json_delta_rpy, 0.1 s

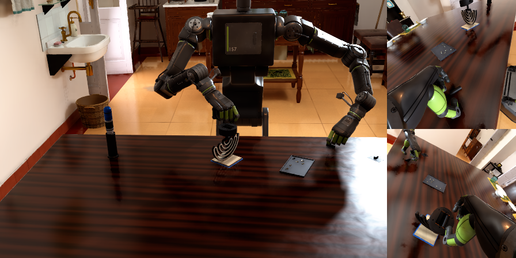R 490 -65 170, -5 5 -100, 54 84 2, 25, tips 16 19 107, 17 74 107, 6 44 74, -10 41 66, -21 39 59. L 346 385 16, -17 -23 -96, -77 64 -2, 28, tips 16 -17 107, 16 -76 107, 7 -43 74, -10 -41 66, -21 -39 60. Base. Camera 2046 0 828, -91 -11 -40, -11 99 -4

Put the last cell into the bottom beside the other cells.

{"left": {"position": {"x": -0.2, "y": -0.6, "z": 0.2}, "rotation": {"roll": 0.1, "pitch": -0.4, "yaw": -4.0}}}
